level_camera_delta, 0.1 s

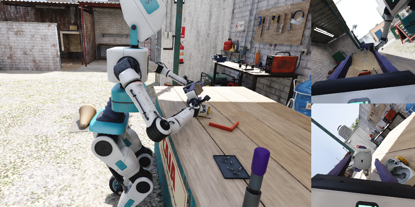R 270 323 1253, 24 -14 96, 50 87 0, 87. L 266 311 1297, -6 -17 -98, -89 45 -3, 86. Base. Camera 479, 1 31 95, 100 -3 0

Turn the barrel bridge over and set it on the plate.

R499501502501500498500 L500499500500500500491 B500500500
